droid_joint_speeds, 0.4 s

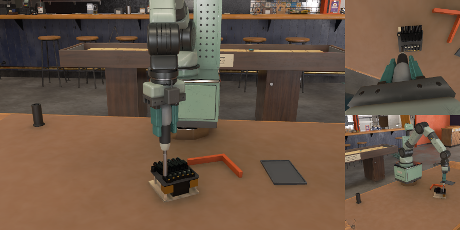R joints 7 39 11 101 -10 41 -29, 492 -23 197, -1 0 -100, -61 79 1, 35. Camera 1282 79 502, -94 -10 -32, -10 99 0

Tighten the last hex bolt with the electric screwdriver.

[-0.02, -0.01, 0.00, 0.01, 0.00, -0.01, 0.02, 1.00]
